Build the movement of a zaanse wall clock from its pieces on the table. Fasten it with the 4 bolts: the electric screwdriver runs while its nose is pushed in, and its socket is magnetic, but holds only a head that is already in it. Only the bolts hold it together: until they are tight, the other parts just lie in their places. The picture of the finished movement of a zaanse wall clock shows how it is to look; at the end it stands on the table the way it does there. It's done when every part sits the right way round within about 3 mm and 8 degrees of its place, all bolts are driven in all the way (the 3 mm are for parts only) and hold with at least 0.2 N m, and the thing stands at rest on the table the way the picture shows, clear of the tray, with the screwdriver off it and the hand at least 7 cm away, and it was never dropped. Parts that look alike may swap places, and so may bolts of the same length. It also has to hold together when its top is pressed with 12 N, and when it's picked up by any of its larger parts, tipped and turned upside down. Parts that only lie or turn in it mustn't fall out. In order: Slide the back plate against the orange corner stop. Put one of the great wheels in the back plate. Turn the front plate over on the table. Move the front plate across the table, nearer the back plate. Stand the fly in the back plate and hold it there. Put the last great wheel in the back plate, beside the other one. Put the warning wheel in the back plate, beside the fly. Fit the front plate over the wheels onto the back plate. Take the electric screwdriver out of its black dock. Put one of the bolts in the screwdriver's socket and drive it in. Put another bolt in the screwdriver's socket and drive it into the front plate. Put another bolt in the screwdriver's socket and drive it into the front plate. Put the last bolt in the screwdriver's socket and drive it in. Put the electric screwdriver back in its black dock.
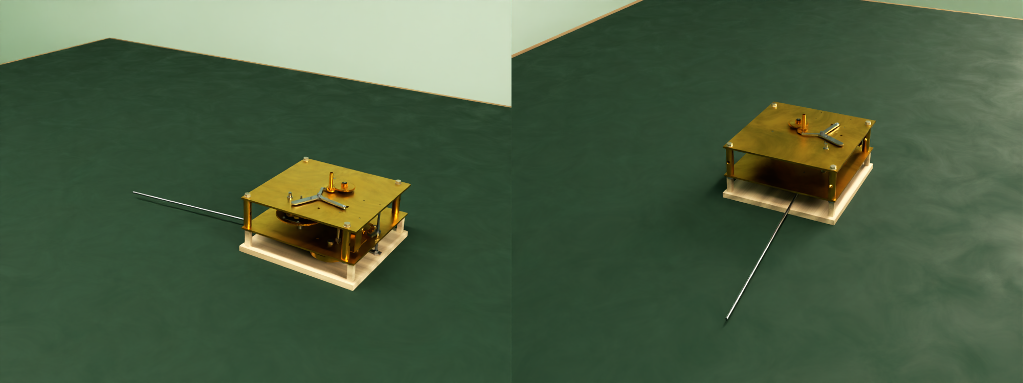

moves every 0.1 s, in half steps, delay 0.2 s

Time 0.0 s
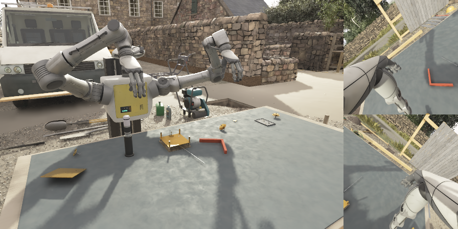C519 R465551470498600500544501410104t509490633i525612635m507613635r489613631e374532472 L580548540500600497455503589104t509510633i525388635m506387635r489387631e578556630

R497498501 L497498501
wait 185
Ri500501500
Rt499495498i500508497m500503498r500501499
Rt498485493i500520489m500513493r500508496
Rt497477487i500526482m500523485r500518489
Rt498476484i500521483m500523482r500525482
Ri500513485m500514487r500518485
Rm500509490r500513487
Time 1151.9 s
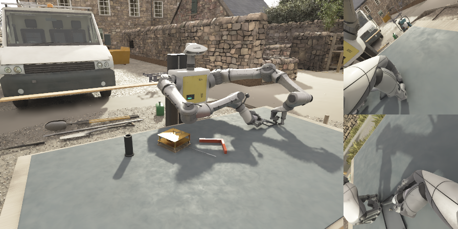C519 R647627575586538533501565424019t515528633i527564635m507562635r489547560e525601548 L678634585499600503540503408001t518462623i519436624m507453580r489456571e674556636

R502500501t491526491
R502500501t491526491
R502500501t491526491
R504500501t491527491
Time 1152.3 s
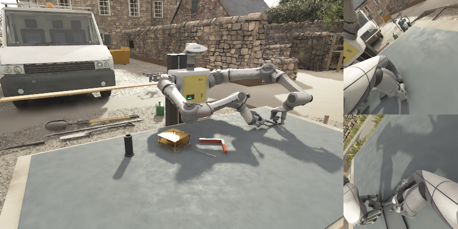C519 R648627574586537533501565424019t515527633i527564635m507562635r488547560e526601548 L678634585499600503540503408001t518462623i519436624m507453580r489456571e674556636

Rt491527492
R503502502t491527491
R505502503t491527491
Rt491527491
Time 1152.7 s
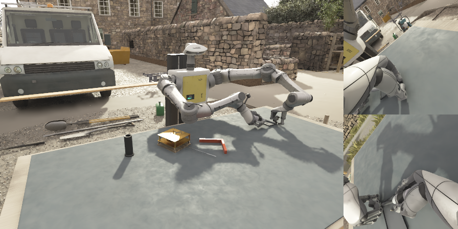C519 R649627574586537534501565424019t515527633i527564635m507562634r489547560e526601548 L677634585499600503540503408001t518462623i519436624m507453580r489456571e674556636

R505500503t491527491
Rt491527491
Rt491527491
Rt491527491
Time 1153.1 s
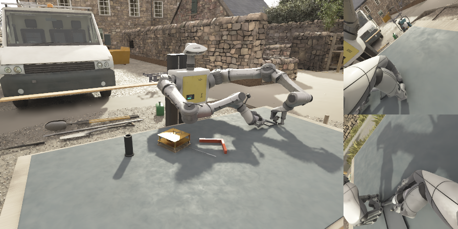C519 R649627575586537534501565424019t515527633i527564635m507562634r488547560e526601548 L677634585499600503540503408001t518462623i519436624m507453580r489456571e674556636

Rt491527491
R503500502t491527491
Rt491527491
Rt491527491
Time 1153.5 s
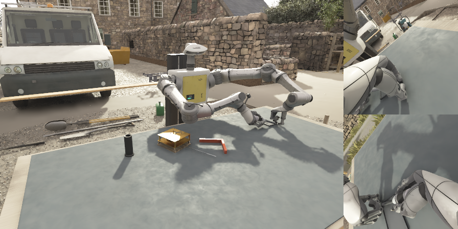C519 R649627575587537534501565424019t515527633i527564635m507562634r488547560e526601548 L677634585499600503540503408001t518462623i519436624m507453580r489456571e674556636

Rt491527491
Rt491527491m500495498
R503502502t491527491
Rt491527491
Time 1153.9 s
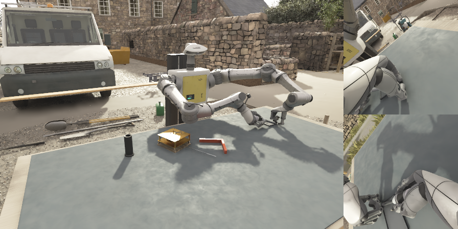C519 R649627575586537534501565424019t515527633i527564635m507562634r488547560e526601548 L677634585499600503540503408001t518462623i519436624m507453580r489456571e674556636

R505500503t491527491
Rt491527491
Rt491527491
R503500502t491527491
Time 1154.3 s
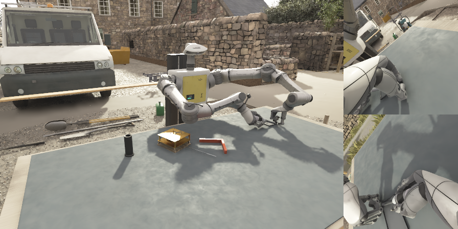C519 R650628575587537534501565424019t515527633i527563635m507562634r488547560e527601548 L677634585499600503540503408001t518462623i519436624m507453580r489456571e674556636

Rt491527491i497485494
Rt491527491
Rt491527491
Rt491527491
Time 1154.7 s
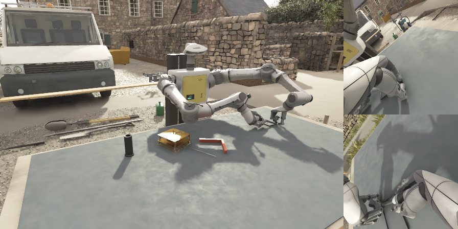C519 R650628575586537534501565424019t515527633i527563635m507562634r488547560e527601548 L677634585499600503540503408001t518462623i519436624m507453580r489456571e674556636

Rt491528491
Rt491527491
Rt491528491
Rt491528491
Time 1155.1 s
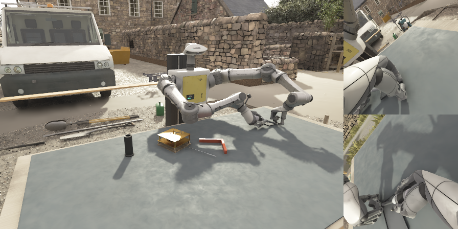C519 R650628575586538534501565424019t515527633i528563635m507562634r488547560e527601549 L677634585499600503540503408001t518462623i519436624m507453580r489456571e674556636

R503500502t491528491
Rt491528491
R505500503t491528491
Rt491528491
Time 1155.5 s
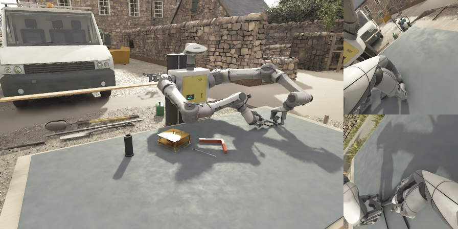C519 R650628575586538534501565424019t515527633i528563635m507562634r488547560e527601549 L677634585499600503540503408001t518462623i519436624m507453580r489456571e674556636

R505500503t491528491
Rt491528491
Rt491528491
Rt491528491
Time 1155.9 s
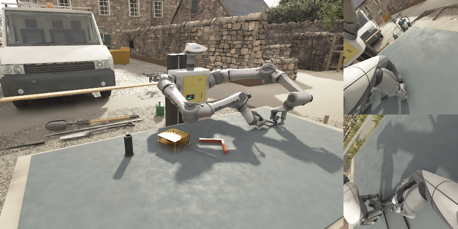C519 R650628575586538534501565424019t515527633i528563635m507562634r488547560e527601549 L677634585499600503540503408001t518462623i519436623m507453580r489456571e674556636

Rt491528491
Rt491528491 Li500500501
Rt491528491m500496498
Rt491528491
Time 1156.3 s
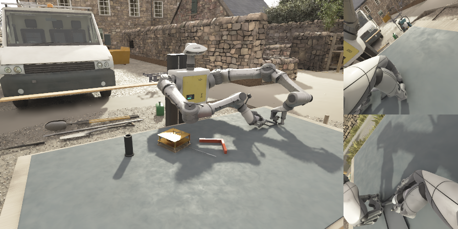C519 R650628575586538534501565424019t515527633i528563635m507562634r488547560e527601549 L677634585499600503540503408001t518462623i519437623m507453580r489456571e674556636

Rt491528491
Rt491528490
Rt491528491
R504500501t491528491
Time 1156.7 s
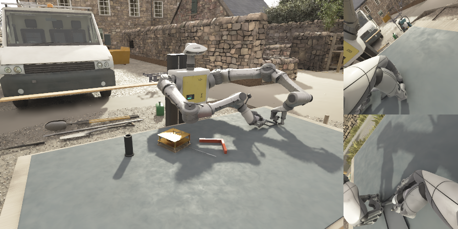C519 R650628575586538534501565424019t515527633i528563635m508562634r488547560e527601549 L678634585499600503540503408000t518462623i519437624m507453580r489456571e674556636

R506502502t491528491
Rt491528491
Rt491528491m499496499 Li499500500
Rt491528491
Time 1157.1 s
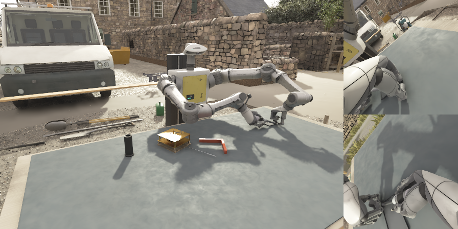C519 R650628575586538534501565424019t515527634i528563635m508562634r488547560e527601549 L677634585499600503540503408000t518462623i519437624m507453580r489456571e674556636

Rt491528490
Rt491528491m500496498
Rt491528491
Rt491528491
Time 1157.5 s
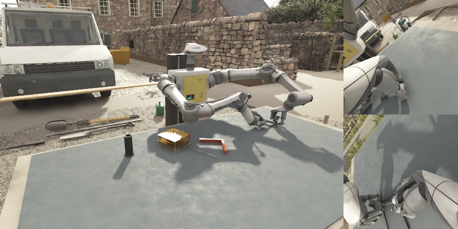C519 R650628575586537534501565424019t515527633i528563635m507562635r488547560e527601549 L678634586499600503540503408000t518462623i519437624m507453580r489456571e674556636

Rt491528490
Rt491528490
Rt491528490
Rt491528491 Li500499500
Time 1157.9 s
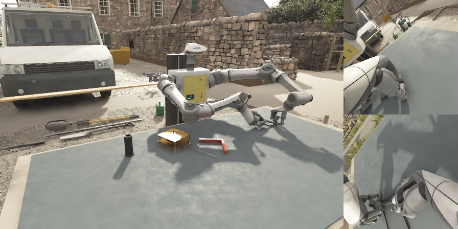C519 R650628575586537534501565424019t515527633i528563635m507562634r488547560e527601549 L678634586499600503540503408000t518462623i519437624m507453580r489456571e674556636

Rt491528491 Li500499499
Rt491528491
R503500502t491528491
R499498502t491528491
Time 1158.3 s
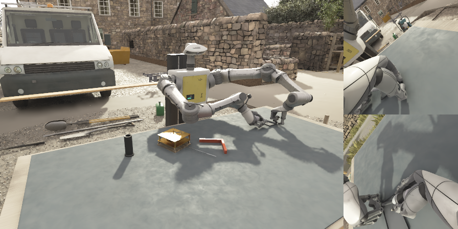C519 R650628575586537534501565424019t515527633i528563635m507562634r488547560e527601549 L678634585499600503540503408001t518462623i519437624m507453580r489456571e674556636

R496496499t491528491 Li499500501
R491494499t491528491
R484492499t492528491
R476486496t492528491
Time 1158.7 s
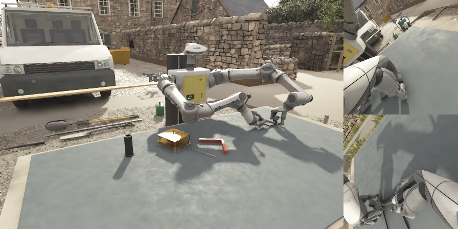C519 R650628575586537534501565424019t515527633i528563635m507562634r488547560e527601548 L677634585499600503540503408001t518462623i519436623m507453580r489456571e674556636

R467482495t491527491
R461478493t491527491 Li500501500
R460478495t491527491
R460478495t492527491
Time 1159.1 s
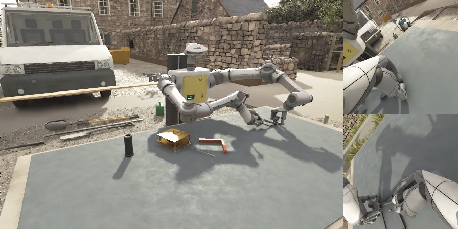C519 R646626574586538533500565424019t515527633i528563635m508562635r488547560e523600547 L678634585499600503540503408001t518462623i519436624m507453580r489456571e674556636

R469484499t492527491
R480490501t492527491
Rt492527491i495484494
R494498501t492527491
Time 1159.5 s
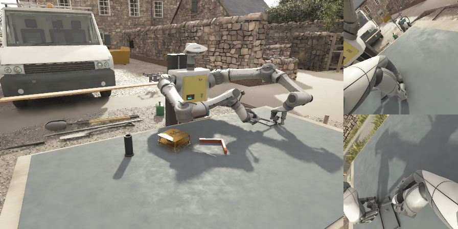C519 R638622573586538533500565424019t515527633i528563635m508562635r488547560e517598544 L678634586499600503540503408001t518462623i519436624m507453580r489456571e674556636

Rt492527491
Rt492527491
Rt492527491i496483493
Rt491527491
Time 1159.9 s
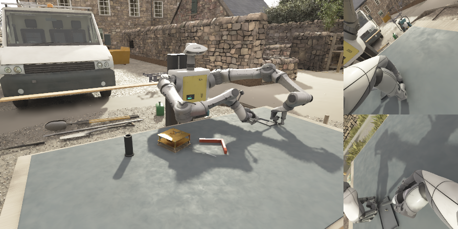C519 R637622573586538533500565424019t515527633i527564636m507562635r488547560e516598544 L678634585499600503540503408001t518462623i519436624m507453580r489456571e674556636

Rt491527491
Rt491527491
Rt491527491 Li500501499
Rt491527491
Rt491527491
Rt491527491
Rt491527491
Rt491527491
Rt491527491
Rt491527491 Li500500501
Rt491527491
Rt491527491
Rt491527491
Rt491527491 Li499499500
Rt491527491
Rt491527491
Rt491527491
Rt491527491
Rt491527491
